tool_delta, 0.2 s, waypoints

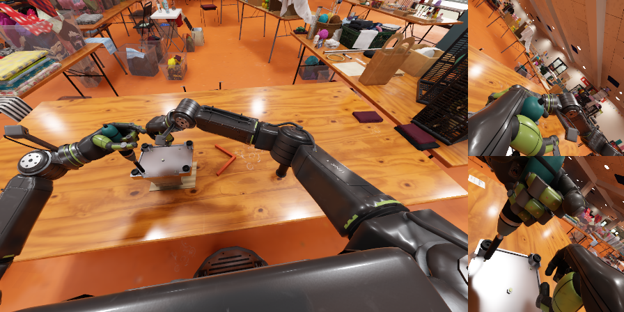R -274 433 404, -24 97 9, -90 -26 36, 4, tips 18 33 106, 18 61 108, 6 44 74, -10 41 66, -21 39 60. L -262 303 300, 99 -1 -13, -13 2 -99, 20, tips 15 -22 125, 15 -71 125, 6 -44 74, -9 -37 71, -22 -33 68. Base. Head -8 52. Camera 612, 0 79 62, 100 0 0

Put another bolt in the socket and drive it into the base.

R500500500500500500499t500500500i500500500m500500500r500500500l500500500 L501499502500499500500t499500500i500500500m500500498r500495489l500493483 B500500500
